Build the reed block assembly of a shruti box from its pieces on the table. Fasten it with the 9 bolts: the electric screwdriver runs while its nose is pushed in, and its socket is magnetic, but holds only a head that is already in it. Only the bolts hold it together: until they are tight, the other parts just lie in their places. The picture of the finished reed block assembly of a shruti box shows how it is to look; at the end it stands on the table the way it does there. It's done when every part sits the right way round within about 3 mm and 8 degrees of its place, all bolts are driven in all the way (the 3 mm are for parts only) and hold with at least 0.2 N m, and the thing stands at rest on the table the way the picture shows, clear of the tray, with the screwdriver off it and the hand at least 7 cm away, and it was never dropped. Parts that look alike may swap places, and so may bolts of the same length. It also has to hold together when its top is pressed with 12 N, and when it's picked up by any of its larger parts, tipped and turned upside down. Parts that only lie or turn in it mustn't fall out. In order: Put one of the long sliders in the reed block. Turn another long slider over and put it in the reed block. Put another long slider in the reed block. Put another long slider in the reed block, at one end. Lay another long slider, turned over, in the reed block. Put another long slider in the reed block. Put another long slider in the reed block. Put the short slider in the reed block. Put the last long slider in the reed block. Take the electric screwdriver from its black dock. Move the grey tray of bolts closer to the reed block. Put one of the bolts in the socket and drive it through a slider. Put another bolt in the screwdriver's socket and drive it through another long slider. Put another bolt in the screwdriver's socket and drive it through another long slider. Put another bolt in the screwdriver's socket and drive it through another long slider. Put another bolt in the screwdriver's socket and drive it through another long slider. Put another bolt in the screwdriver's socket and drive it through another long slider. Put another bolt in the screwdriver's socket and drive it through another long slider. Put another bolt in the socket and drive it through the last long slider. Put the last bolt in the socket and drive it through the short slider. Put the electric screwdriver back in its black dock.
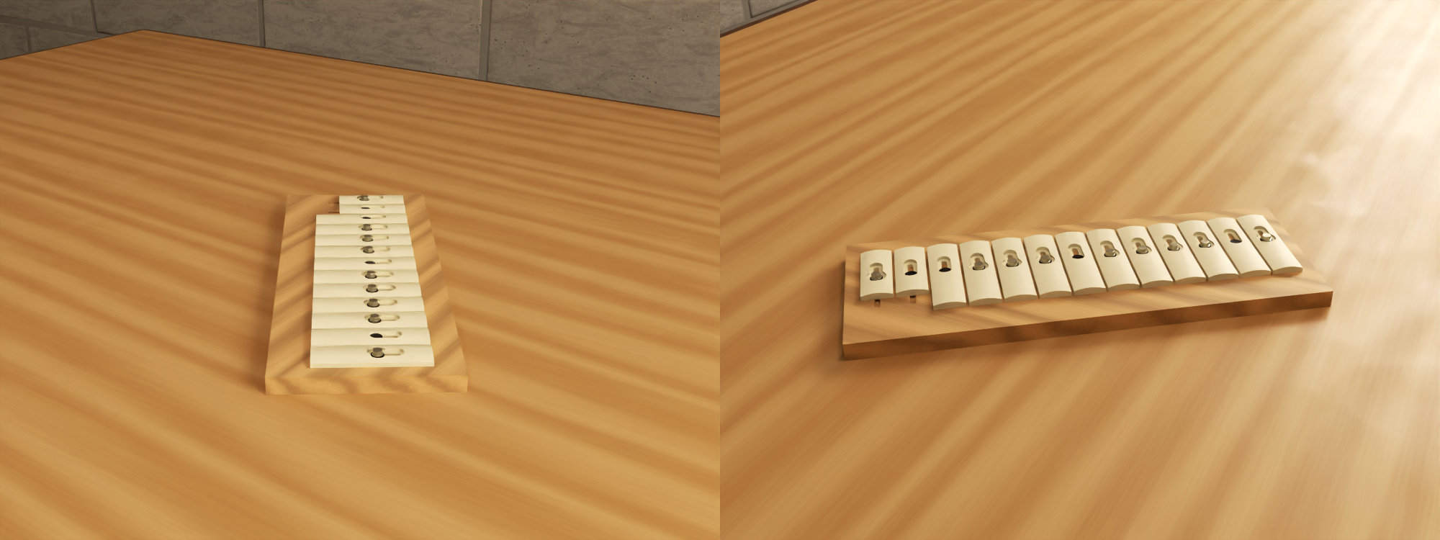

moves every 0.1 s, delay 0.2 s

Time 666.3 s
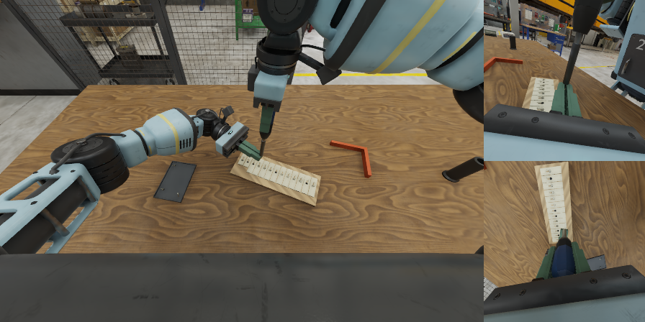C555 R513564319500600501472501404029e585523293 L513596318581509442441500419003e424568292 E500555

hold
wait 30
L500500500500500500515
L499500500500500500510
R499499500
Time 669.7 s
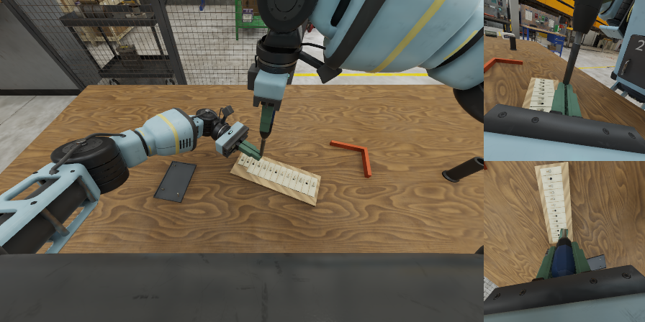C555 R513564319500600501471500404029e585523293 L513596318581509442441500419002e424568292 E500555

Re500497499
Le501500500
L500500500
R500497500 L500499500500500500500
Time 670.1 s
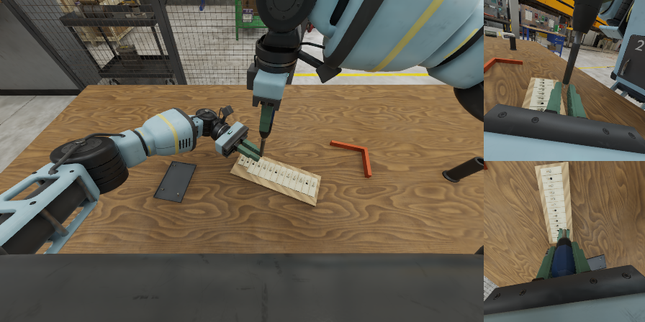C555 R513563319500600501472501404029e584522293 L513595318581509442441500419012e423568292 E500555

L494505504
R500497500 L486505512500500500497
L486511512505500507500
R500499500 L491518508512500517500
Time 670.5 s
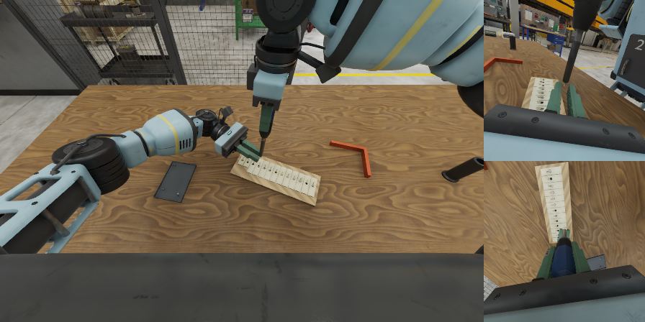C555 R513564319500600501471501404029e585521293 L511597320581509442441500419012e424569292 E500555

R505507502 L497522504516500522497
R510519505 L500526501517500524500
R515530508 L501526501516500522497
R518537510 L501523501514500519500e502477506
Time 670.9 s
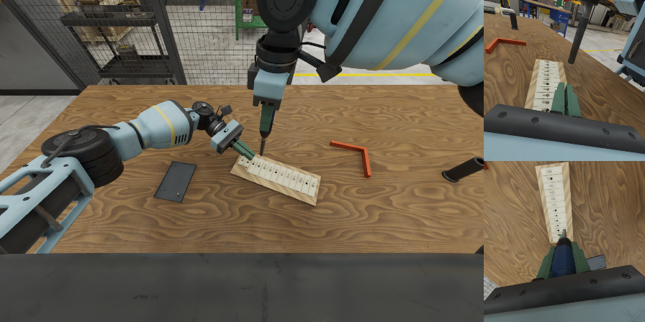C555 R514566320500600501471501404029e587524293 L508606323575539446441500419002e422560294 E500555

R516536509 L501520499509500512500
R512529505 L501516498
R506521503 L500512499
R503517501 L499508500
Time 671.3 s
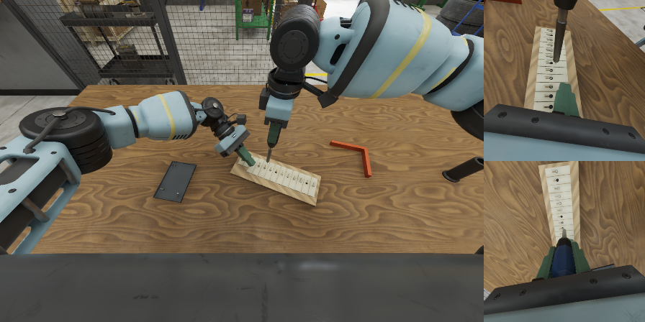C555 R520580323500600500472501404029e591531292 L508614323563563454441500419000e422554296 E500555

R500510500 L499506500
L500506500
R500499500 L500504500
hold
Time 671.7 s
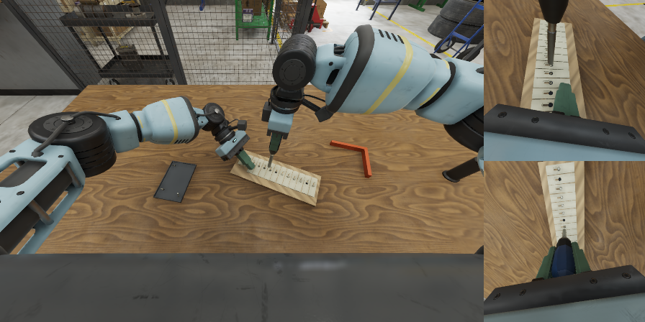C555 R522588324500600501471501404029e593535292 L508619322563564455441500419000e423556295 E500555

hold
hold
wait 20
R501500500
R502503498
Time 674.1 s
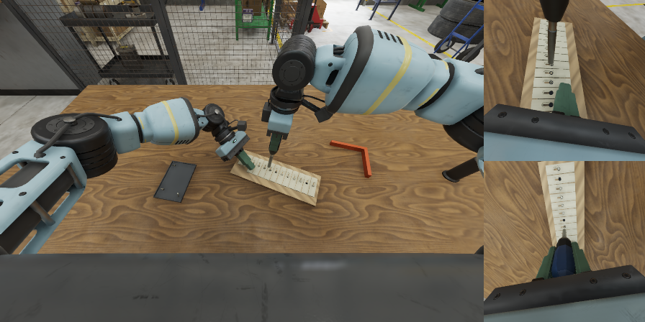C555 R522588324500600501471501404029e593535292 L508619323563563455441500419000e424557295 E500555

R503504497
R503503498
hold
R500501500
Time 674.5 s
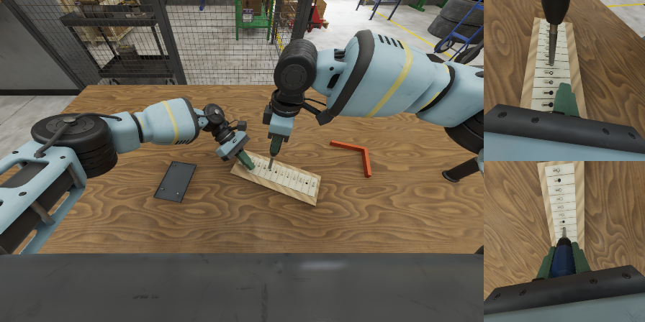C555 R523589323500600501472501404029e594536292 L508619323563563455441500419000e424557295 E500555

R500501501
R500501501
R500502501
hold
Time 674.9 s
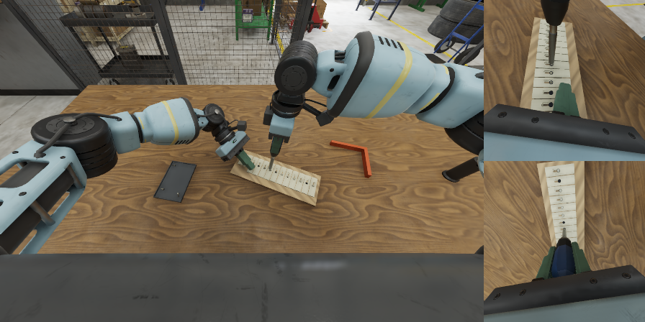C555 R524589323500600501471501404029e594536292 L508619323563563455441500419000e424557295 E500555

hold
R500502500
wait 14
R500500500
R501498500
R501497500
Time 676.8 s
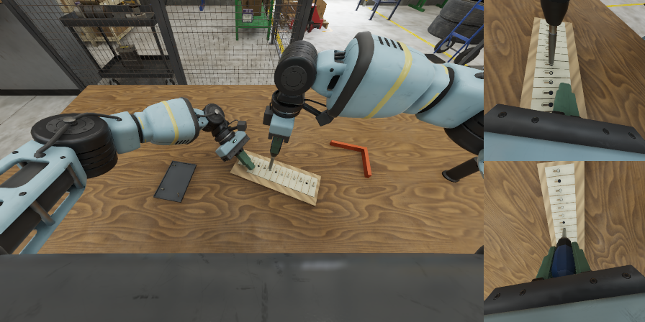C555 R523589323500600501471501404029e594536292 L508619323563563455441500419000e424557295 E500555

R501497499
R501499498
R500501499
R499502499
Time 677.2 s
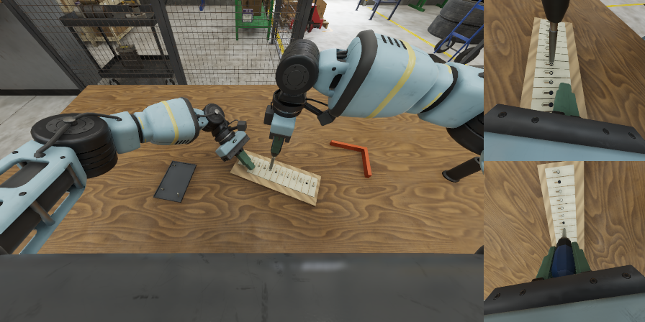C555 R524589323500600501471501404029e594536292 L508619323563563455441500419000e424557295 E500555

R499502499
R500501500e501497500
R501502500 Le501499500
hold
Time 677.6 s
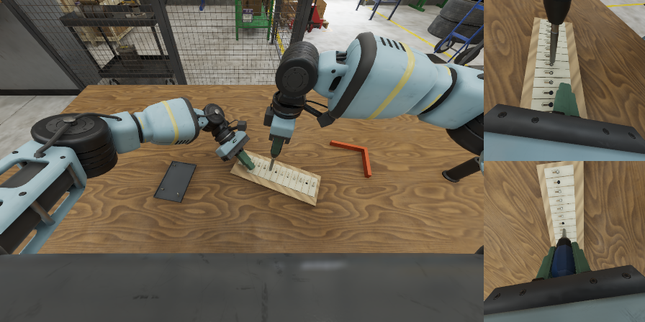C555 R524589322500600501472501404029e595535291 L508618323563563455441500419000e423556295 E500555

R500502501499500500500
hold
R500502500
hold
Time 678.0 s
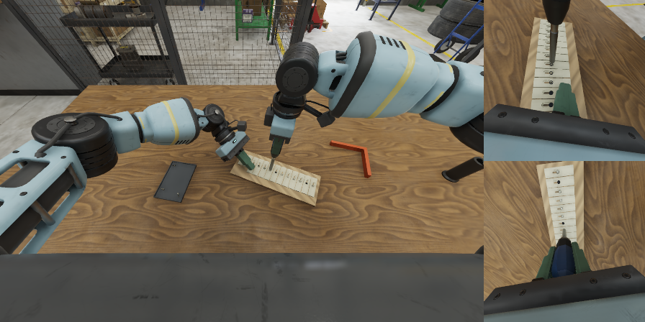C555 R524590323500600500471500404029e595535292 L508619323563563455441500419000e424557296 E500555

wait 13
R500500500
R500498500
R500497501
hold
R500499501
R500501501
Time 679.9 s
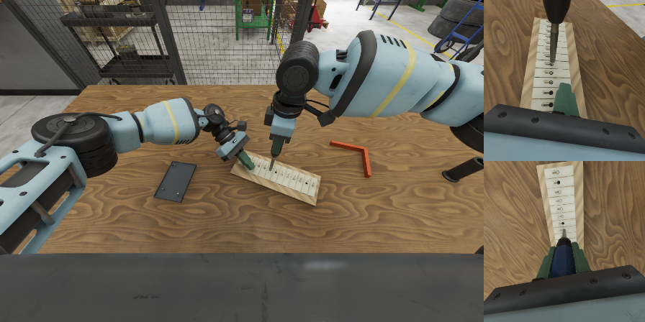C555 R524589322500600500471500404029e595535291 L508619323563563455441500419000e424557295 E500555

R500502501
R500502500
R500501500
R500501500
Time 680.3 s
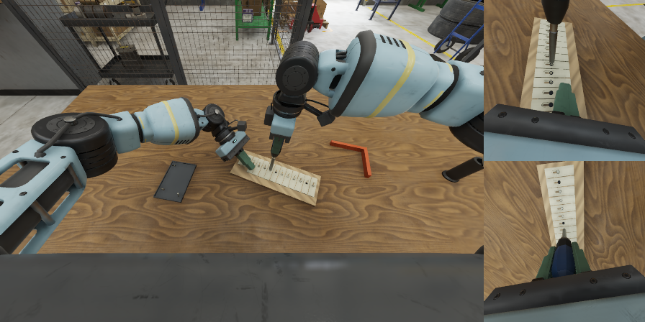C555 R524590323500600500471500404029e595535292 L508619323563563455441500419000e424557296 E500555

hold
R500500500
hold
hold
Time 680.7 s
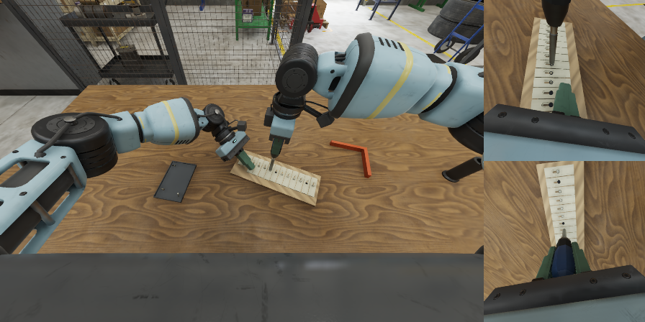C555 R524590323500600500471500404029e595536292 L508619323563563455441500419000e424557296 E500555

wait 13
R500500501
R500501501
R500502501
hold
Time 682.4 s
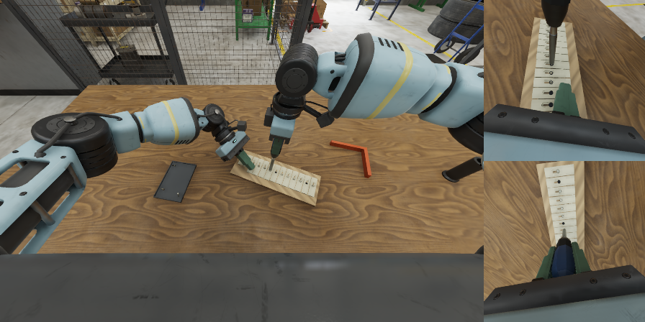C555 R524591323500600500471500404029e595536292 L508619323563563455441500419000e424557296 E500555

R500501500
R500501500
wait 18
R500503500
R500504500
hold
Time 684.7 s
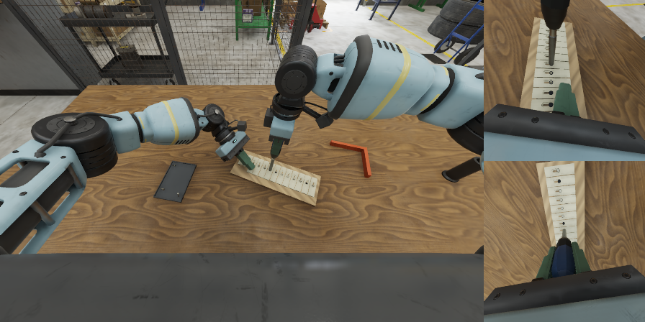C555 R524591323500600500471500404029e595536292 L508619323563563455441500419000e424557296 E500555

R500504501
hold
R500504500
R500504500
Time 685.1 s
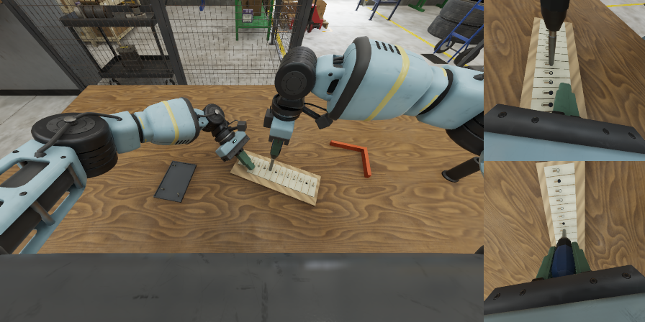C555 R524592323500600500471500404029e594536292 L508619323563563455441500419000e424557296 E500555

R500505500
hold
hold
hold
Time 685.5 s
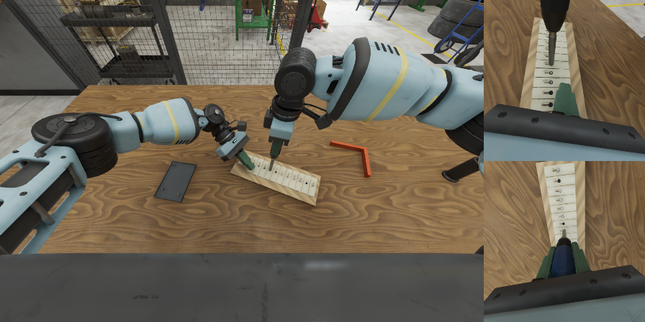C555 R524592323500600500471500404029e594537292 L508619323563563455441500419000e424557296 E500555

hold
Re500529500
hold
R501505501
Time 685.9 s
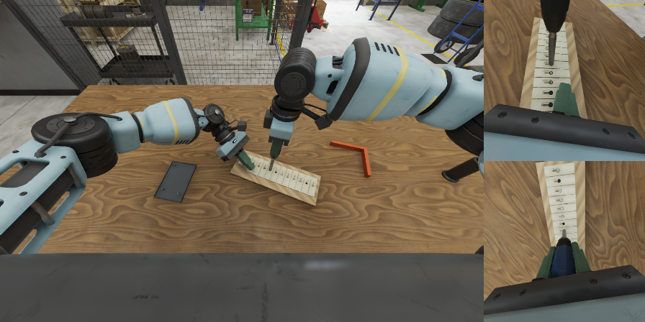C555 R524592323501600501472501404029e594541292 L508619323563563455441500419000e424557296 E500555

hold
hold
R500505500
hold
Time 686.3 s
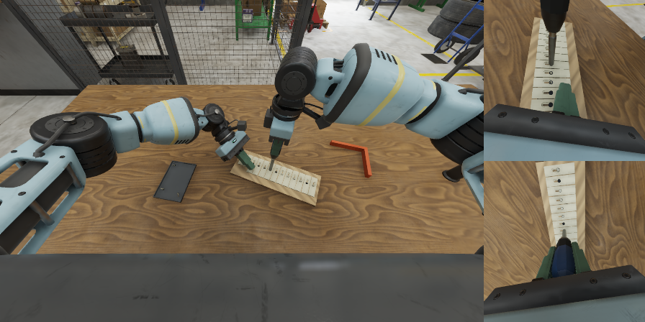C555 R524592323500600500472500404029e594543292 L508619323563563455441500419000e424556296 E500555

hold
hold
R500505501
hold
